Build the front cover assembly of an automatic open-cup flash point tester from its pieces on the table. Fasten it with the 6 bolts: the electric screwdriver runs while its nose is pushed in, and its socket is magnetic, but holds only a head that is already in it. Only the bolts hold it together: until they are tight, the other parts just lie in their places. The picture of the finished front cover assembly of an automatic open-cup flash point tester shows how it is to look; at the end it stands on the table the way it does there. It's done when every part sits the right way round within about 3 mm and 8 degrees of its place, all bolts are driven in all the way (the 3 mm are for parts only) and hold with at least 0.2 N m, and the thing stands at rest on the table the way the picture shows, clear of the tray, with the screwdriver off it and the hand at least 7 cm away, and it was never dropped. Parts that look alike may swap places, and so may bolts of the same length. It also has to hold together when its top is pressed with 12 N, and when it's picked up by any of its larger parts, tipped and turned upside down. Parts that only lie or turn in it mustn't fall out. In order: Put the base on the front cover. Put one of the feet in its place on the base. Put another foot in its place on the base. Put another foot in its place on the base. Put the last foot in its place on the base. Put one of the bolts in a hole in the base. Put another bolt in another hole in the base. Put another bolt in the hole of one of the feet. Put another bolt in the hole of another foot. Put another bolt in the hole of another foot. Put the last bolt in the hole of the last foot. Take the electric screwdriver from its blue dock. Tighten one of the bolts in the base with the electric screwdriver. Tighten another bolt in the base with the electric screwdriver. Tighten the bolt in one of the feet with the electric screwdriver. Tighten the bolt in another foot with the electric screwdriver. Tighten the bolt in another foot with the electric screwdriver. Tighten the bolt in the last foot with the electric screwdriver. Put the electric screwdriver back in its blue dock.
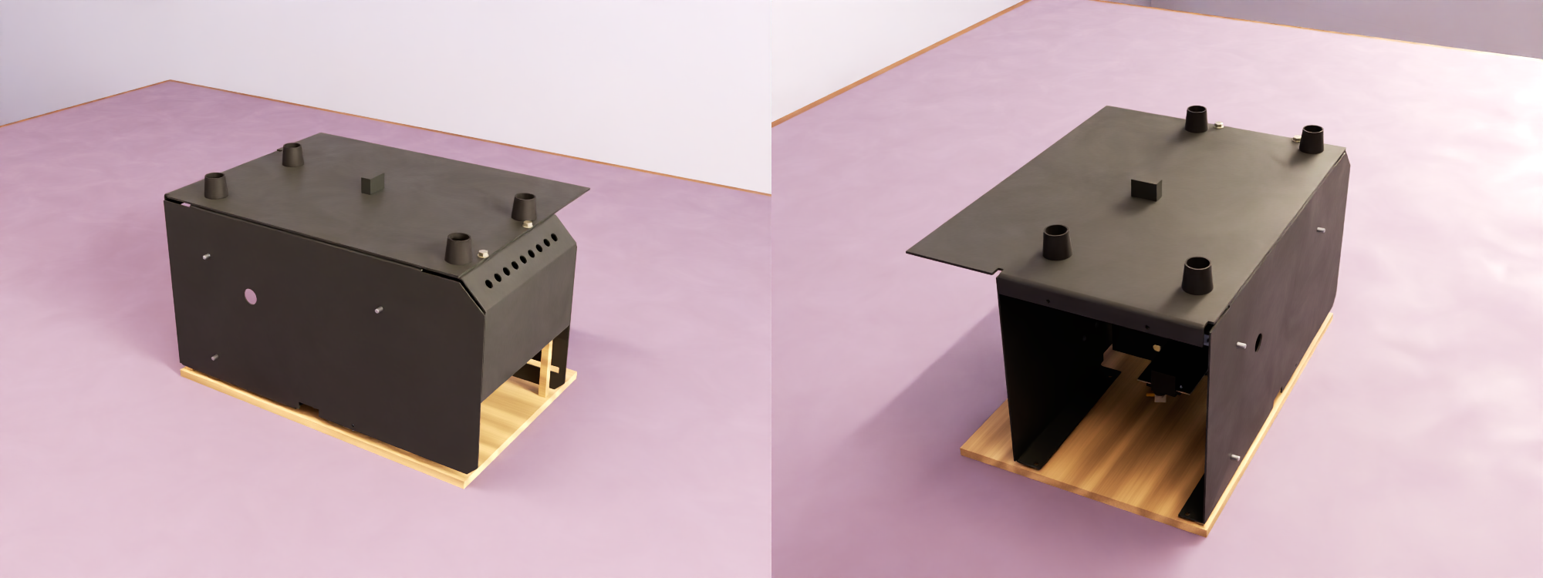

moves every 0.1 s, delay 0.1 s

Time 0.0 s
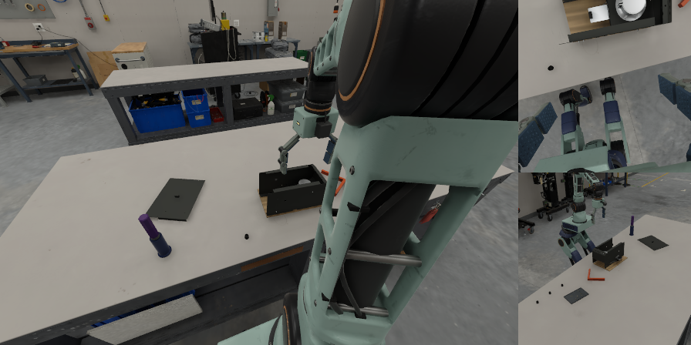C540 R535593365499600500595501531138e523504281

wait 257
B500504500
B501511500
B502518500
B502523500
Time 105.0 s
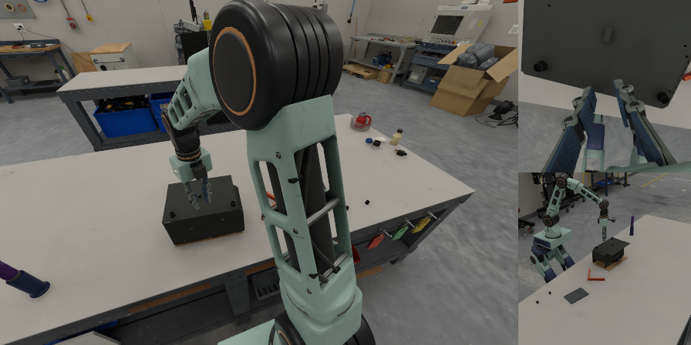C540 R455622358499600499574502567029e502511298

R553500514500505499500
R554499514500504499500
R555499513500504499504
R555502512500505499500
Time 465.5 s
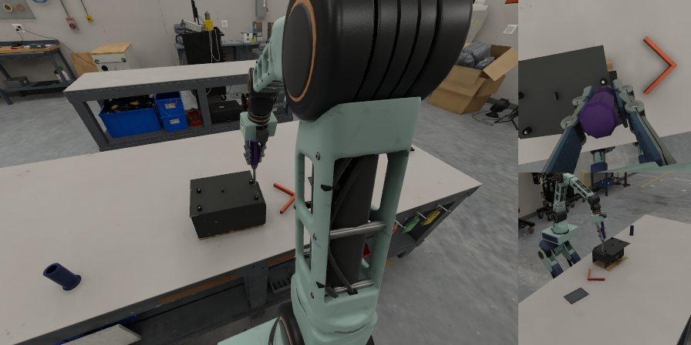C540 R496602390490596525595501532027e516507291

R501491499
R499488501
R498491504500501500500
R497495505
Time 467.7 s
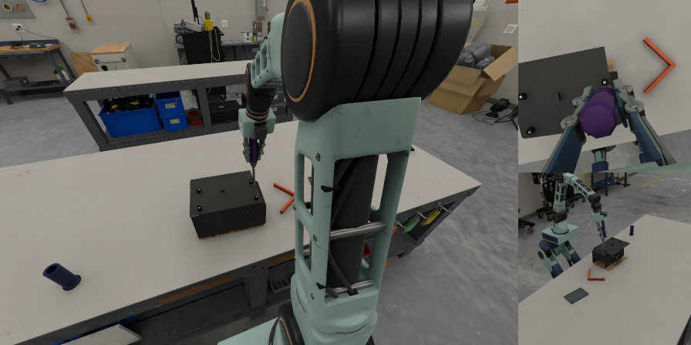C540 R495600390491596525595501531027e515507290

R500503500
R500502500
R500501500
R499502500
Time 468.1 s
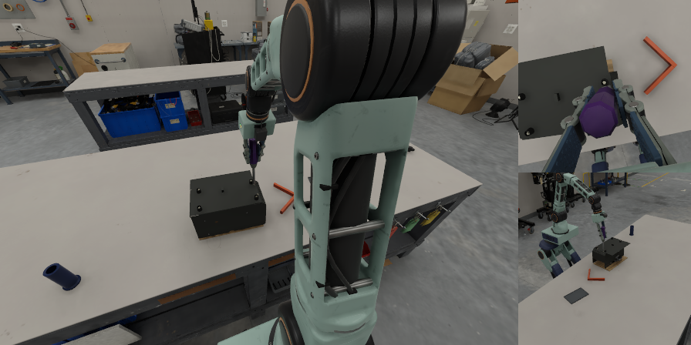C540 R495601390491596525595501531027e515507291

R500499500
hold
hold
hold
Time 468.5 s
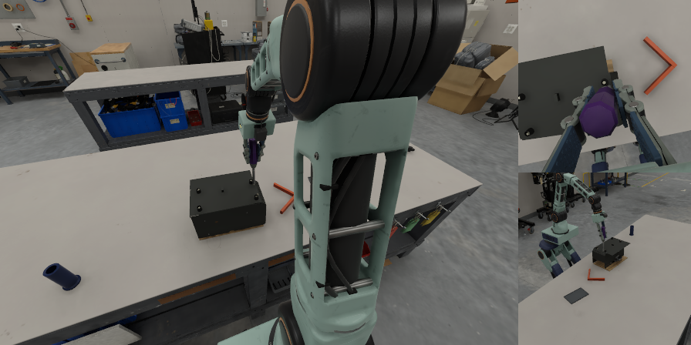C540 R495601390491596525595501531027e515507291

hold
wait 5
R500500500
hold
R501501499
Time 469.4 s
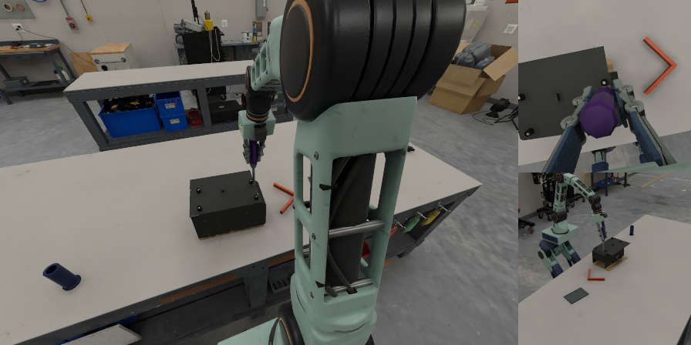C540 R495602391491596525595501531027e515507291

R502500499
R502501499
R502500499
R502500499
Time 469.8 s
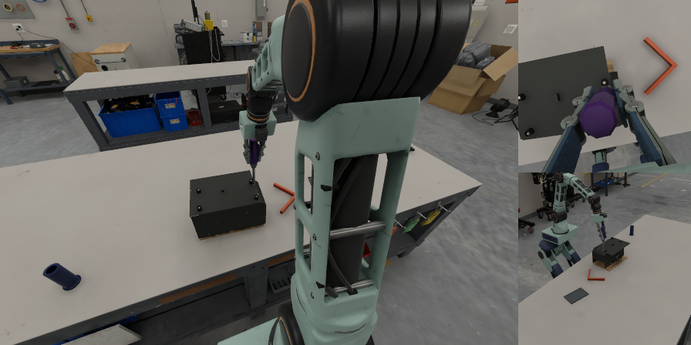C540 R495602390490596525595502531027e516507291

hold
hold
hold
hold
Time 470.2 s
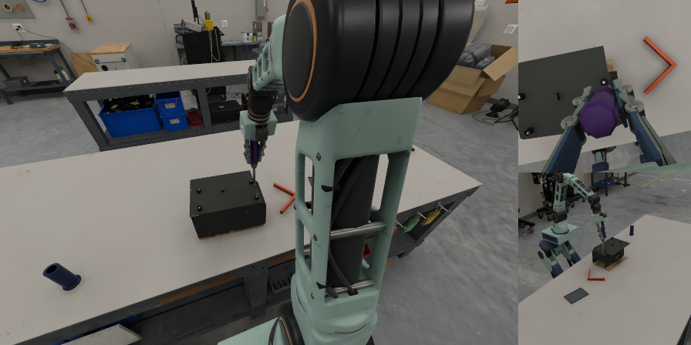C540 R495601390490596525595502531027e516507291

hold
R501501500
R501503500
hold
R501504500
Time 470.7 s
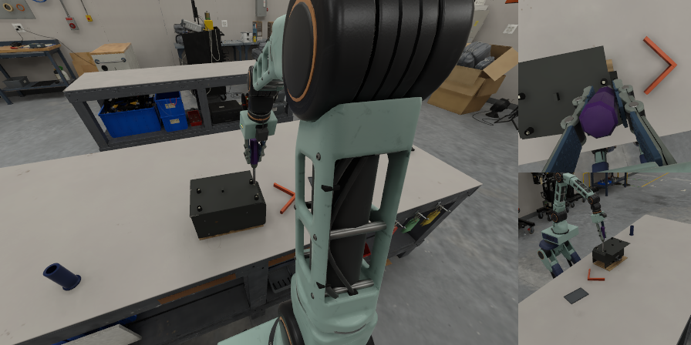C540 R496602390490596525595502531027e516507291

hold
R501504500
R501504500
hold
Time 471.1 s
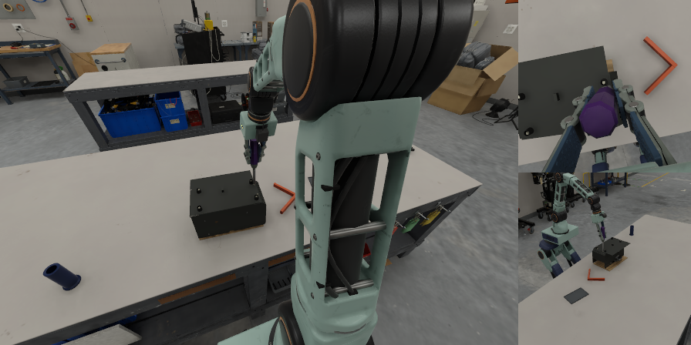C540 R496602390490596525595502531027e516507291

R501505500
hold
hold
hold
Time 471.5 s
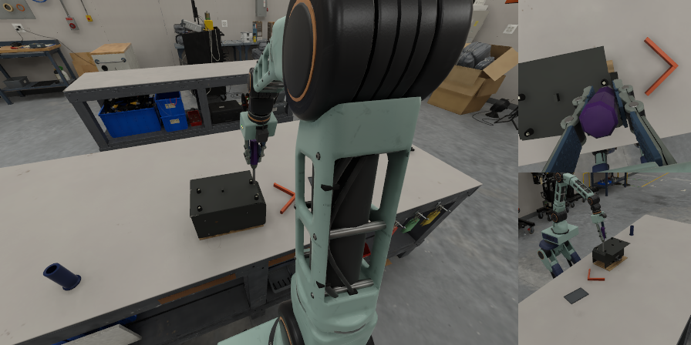C540 R495602391489596526595502531027e516507291

R501505499
hold
hold
hold
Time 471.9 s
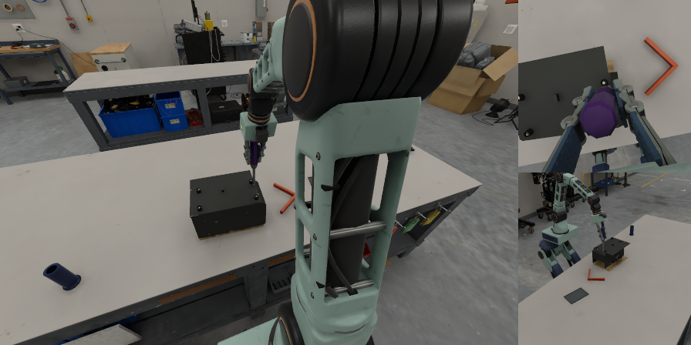C540 R495602391489596526595502531027e516507291

hold
hold
R502505499
hold
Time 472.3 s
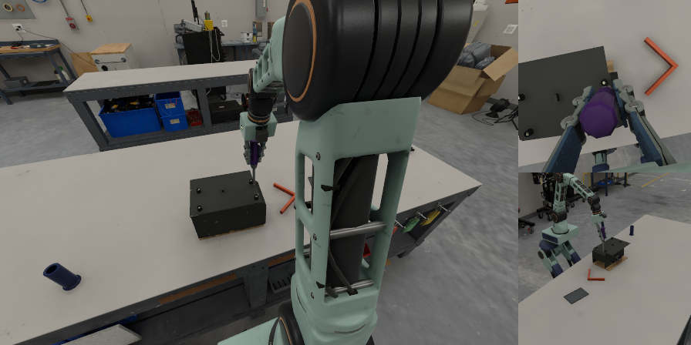C540 R495602391490596526595502531027e516507291

hold
R501505499
hold
hold
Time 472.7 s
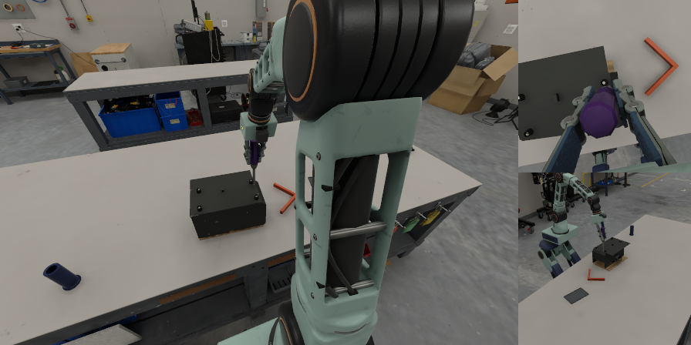C540 R495602391489596526595502531027e516507291

hold
hold
hold
hold
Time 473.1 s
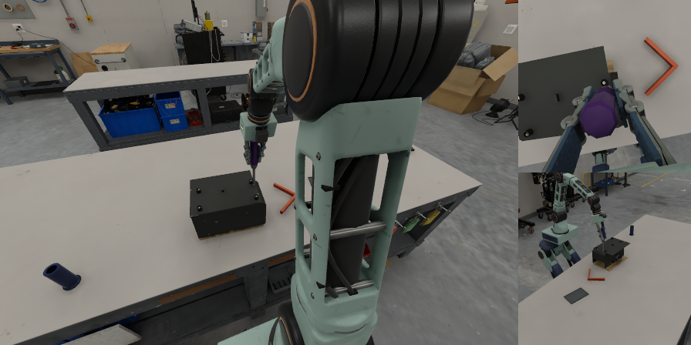C540 R495602391490596526595502531027e516507291

hold
hold
hold
hold
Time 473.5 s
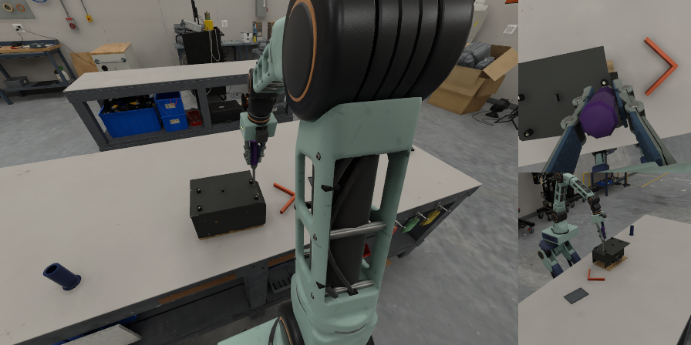C540 R495602391490596526595502531027e516507291

hold
hold
hold
hold
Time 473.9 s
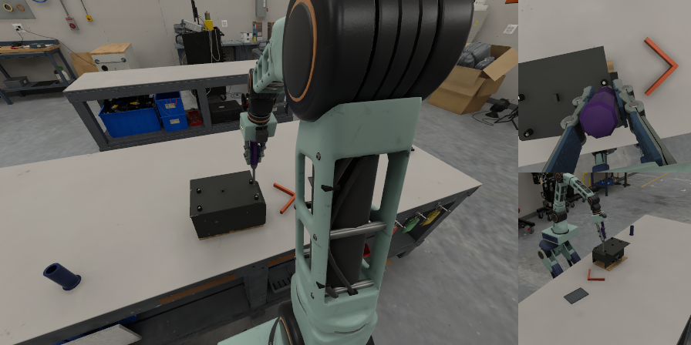C540 R495602391490596526595502531027e516507291

hold
hold
hold
hold
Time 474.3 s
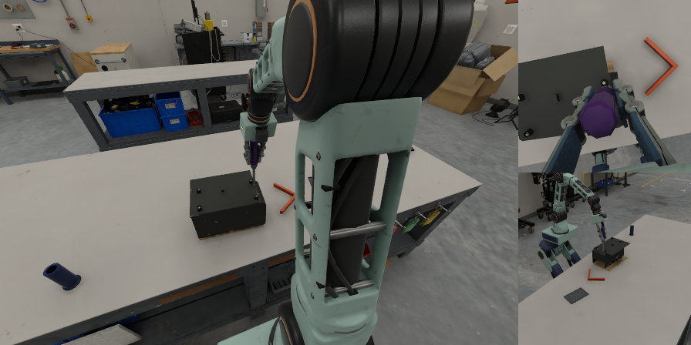C540 R495602391490596526595502531027e516507291

hold
hold
hold
hold
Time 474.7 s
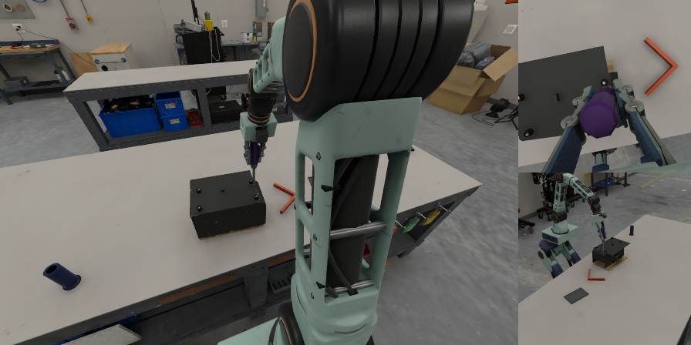C540 R495602391490596526595502531027e516507291

hold
hold
hold
hold
hold
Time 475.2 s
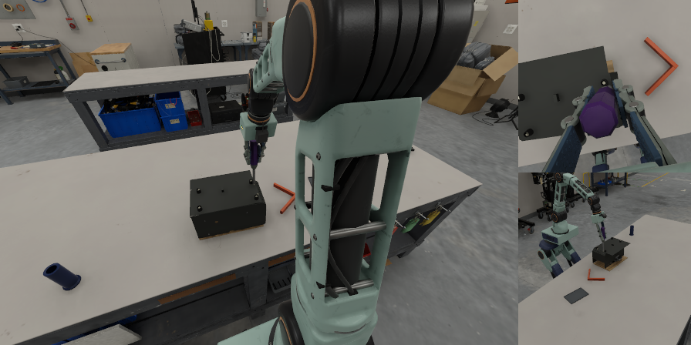C540 R495602391490596526595502531027e516507291

hold
R501503499
R501499499
R501494499
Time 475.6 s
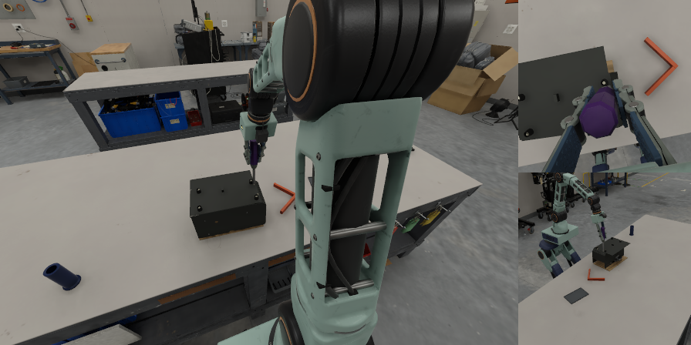C540 R495602390490596526595502531027e516507290

R501490499
R498487502
R497490505
R497496505
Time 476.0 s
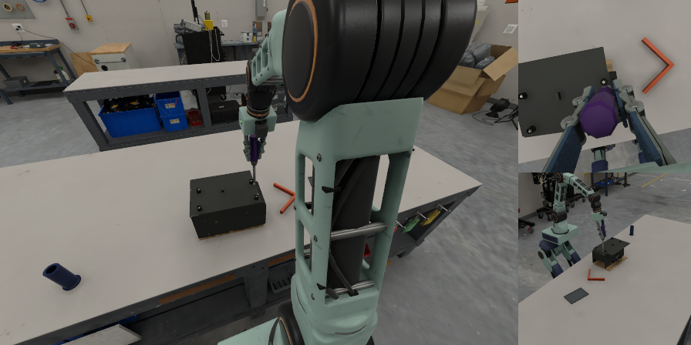C540 R495598391491596525595501531027e516506290

hold
hold
R500499500
hold
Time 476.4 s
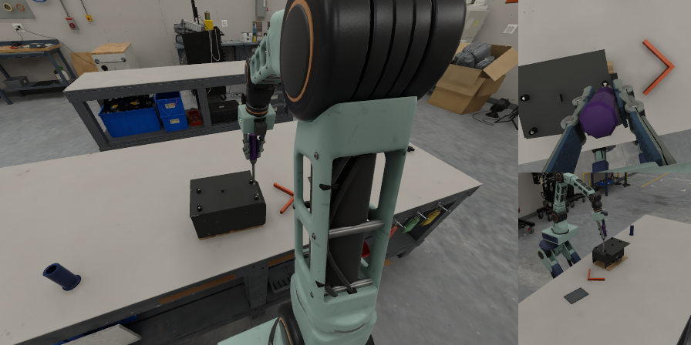C540 R495598392491596525595501531027e515507291

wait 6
R500501498
R501503497
R500504497
R500503498
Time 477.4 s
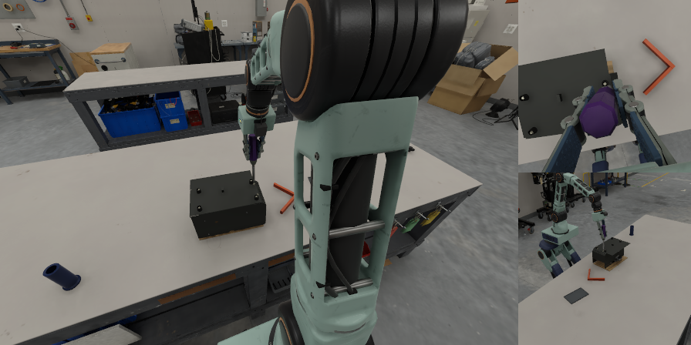C540 R495599391491596525595501531027e515507291

R499502498
R500502498
R500502499
R501502500
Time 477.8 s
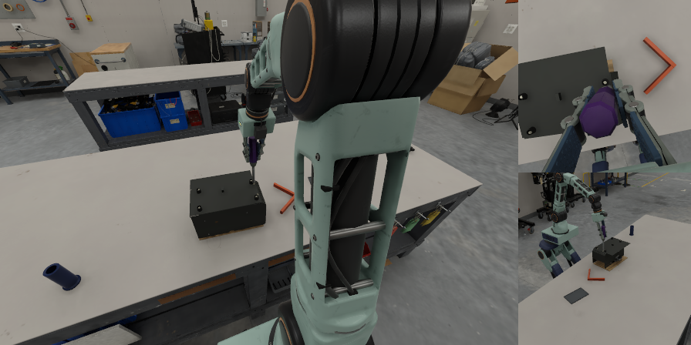C540 R495600390491596525595501531027e515507290

R501503500
R500503500
R500502500
R500499500
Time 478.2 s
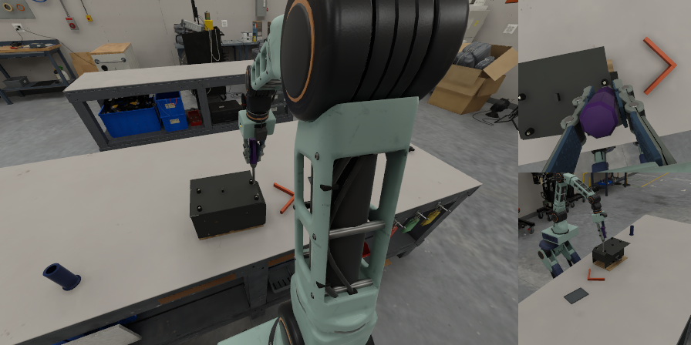C540 R495601390491596525595501531027e515507291

hold
hold
hold
hold
